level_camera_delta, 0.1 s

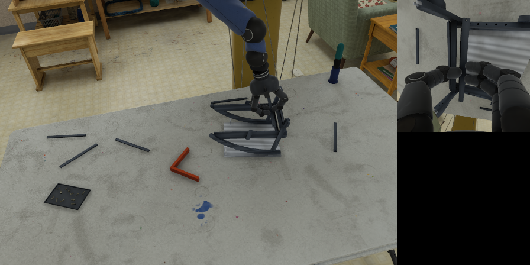R 233 887 1105, 26 97 -1, -96 26 4, 5, tips 0 -16 159, 15 12 160, -15 12 160. Base. Camera 1038, -5 66 75, 100 7 0

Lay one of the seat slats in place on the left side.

R508505500499500498495t500505497i500496498m500496499 B500500500
